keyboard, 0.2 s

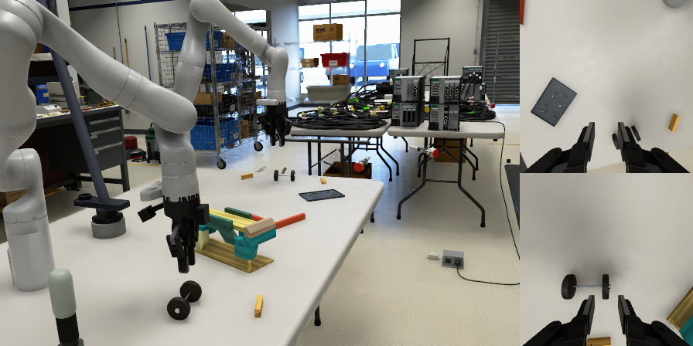R -174 407 924, 0 100 0, 20 0 98, 33. L 55 303 1771, -1 100 0, -79 -1 61, 32. Camera 509, -1 24 97, 100 4 0

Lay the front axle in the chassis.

R> x1 L> d17 f19 w39 q8 x1
